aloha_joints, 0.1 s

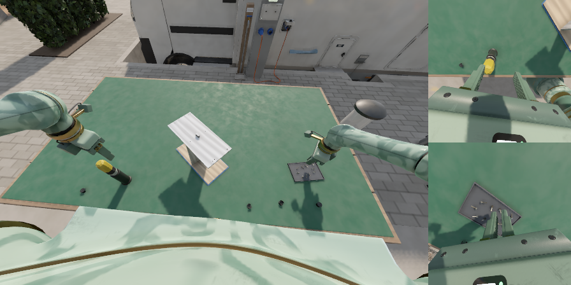R joints 64 54 -96 71 100 -66 -22, 455 -422 55, 0 0 -100, 87 -49 0, 10. L joints 63 92 -76 126 107 -90 50, 310 414 245, 1 0 -100, -21 -98 0, 62. Torso joints 412. Base. Head 5 57. Camera 112 7 676, 54 5 -84, 9 -100 0
[1.106, 1.598, -1.334, 2.202, 1.864, -1.565, 0.875, 0.57, 1.119, 0.940, -1.672, 1.236, 1.742, -1.152, -0.384, 0.09, 0.412, 0.000, 0.000, 0.000, 0.094, 0.991]

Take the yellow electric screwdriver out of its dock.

[1.078, 1.654, -1.350, 2.170, 1.848, -1.509, 0.949, 0.57, 1.119, 0.939, -1.672, 1.234, 1.742, -1.153, -0.384, 0.09, 0.412, 0.000, 0.000, 0.000, 0.095, 0.991]
